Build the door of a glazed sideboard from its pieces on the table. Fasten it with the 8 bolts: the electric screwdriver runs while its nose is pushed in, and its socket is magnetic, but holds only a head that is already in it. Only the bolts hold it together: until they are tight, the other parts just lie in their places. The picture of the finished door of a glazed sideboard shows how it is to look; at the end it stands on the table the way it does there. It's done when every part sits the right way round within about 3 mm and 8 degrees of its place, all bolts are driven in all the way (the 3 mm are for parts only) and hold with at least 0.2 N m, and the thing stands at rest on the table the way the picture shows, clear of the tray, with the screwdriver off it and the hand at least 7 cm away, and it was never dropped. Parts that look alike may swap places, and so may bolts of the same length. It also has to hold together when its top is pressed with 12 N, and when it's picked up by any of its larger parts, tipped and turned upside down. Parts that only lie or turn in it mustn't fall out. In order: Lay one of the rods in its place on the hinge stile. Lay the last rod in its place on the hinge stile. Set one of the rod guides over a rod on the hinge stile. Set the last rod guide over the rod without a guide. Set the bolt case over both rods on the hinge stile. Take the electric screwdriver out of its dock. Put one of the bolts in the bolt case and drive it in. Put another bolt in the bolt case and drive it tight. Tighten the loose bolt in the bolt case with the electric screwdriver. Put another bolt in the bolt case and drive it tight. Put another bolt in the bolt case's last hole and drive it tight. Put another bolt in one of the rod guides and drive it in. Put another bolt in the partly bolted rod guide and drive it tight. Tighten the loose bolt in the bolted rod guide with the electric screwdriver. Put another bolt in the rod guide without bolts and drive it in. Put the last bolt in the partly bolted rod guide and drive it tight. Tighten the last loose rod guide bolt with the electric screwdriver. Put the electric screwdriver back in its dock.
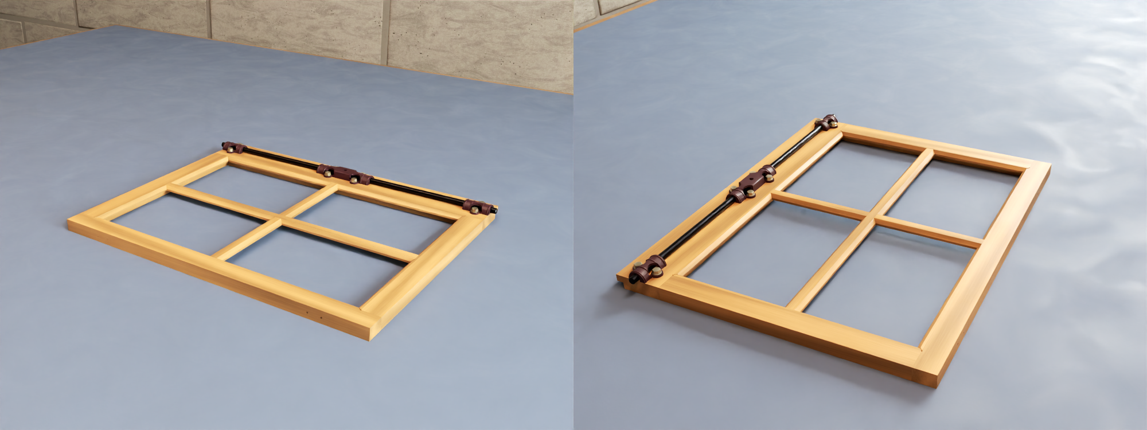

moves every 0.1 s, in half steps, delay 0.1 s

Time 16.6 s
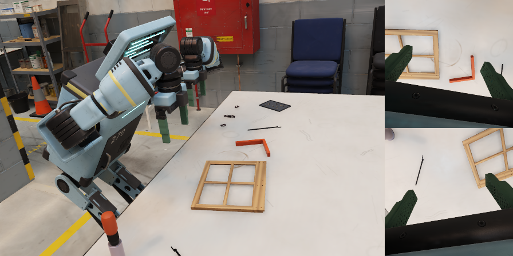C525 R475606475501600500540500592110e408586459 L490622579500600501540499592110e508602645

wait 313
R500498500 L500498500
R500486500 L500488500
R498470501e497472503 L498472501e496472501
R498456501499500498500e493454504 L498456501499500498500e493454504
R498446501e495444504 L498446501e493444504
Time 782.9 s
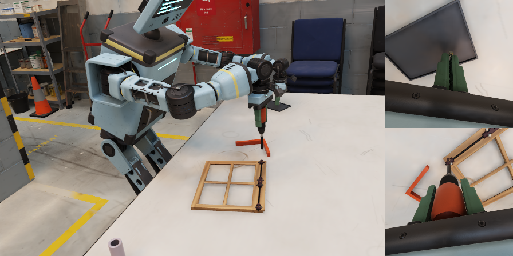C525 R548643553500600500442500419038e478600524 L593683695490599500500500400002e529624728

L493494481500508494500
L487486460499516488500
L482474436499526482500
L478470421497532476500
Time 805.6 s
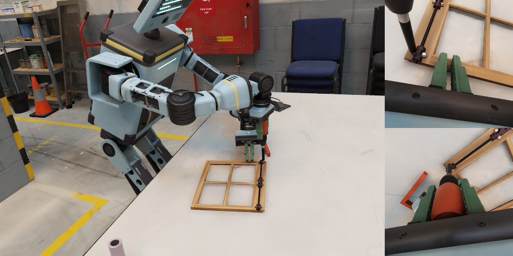C525 R549656553500600500442500419038e478606525 L536684556489556418401500514008e526643676

hold
hold
hold
hold
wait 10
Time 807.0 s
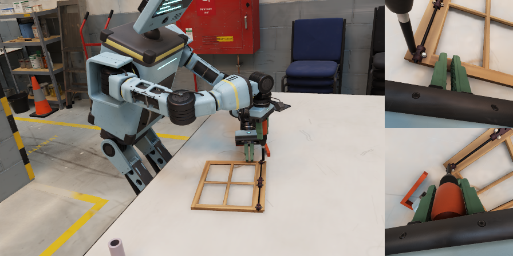C525 R549656553500600500442500419038e478606525 L536684556489556418401500514008e526643676

hold
hold
hold
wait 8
R501498498
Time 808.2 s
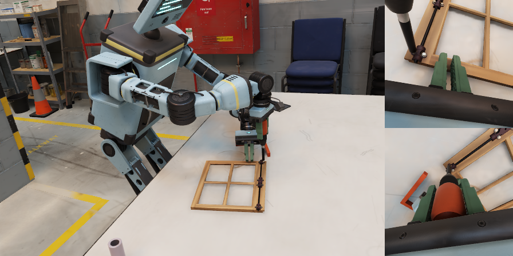C525 R549656553500600500442500419038e478606525 L536684556489556418401500514008e526643676

R501496498
hold
hold
R499500498
hold
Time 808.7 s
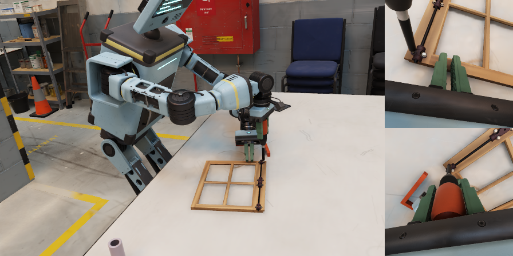C525 R550656553500600500442500419038e478606525 L536684556489556418401500514008e526643676

R500502500
R500502500
R502502499
R502502499
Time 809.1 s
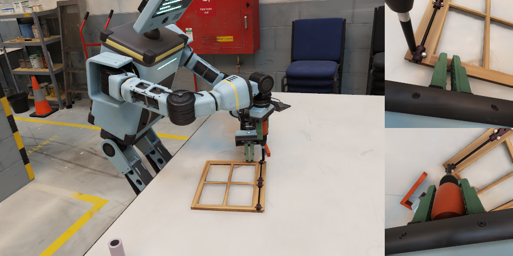C525 R549656553500600500442500419038e478606525 L536684556489556418401500514008e526643676

R501502502
R500502500
R502502499
R502504499
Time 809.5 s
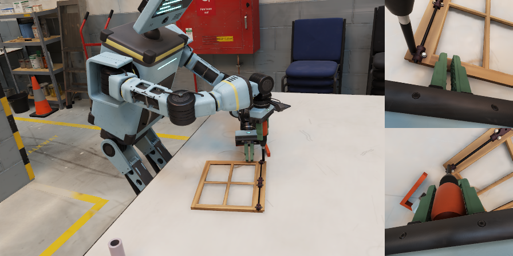C525 R550657553500600500442500419038e478607525 L536684556489556418401500514008e526643676

R502504499
R500498500 L500500500500500500500
hold
R502498499
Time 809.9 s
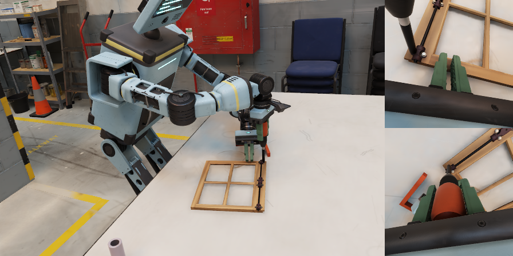C525 R550657553500600500442500419038e478607525 L536684556489556418401500514008e526643676

hold
hold
hold
hold
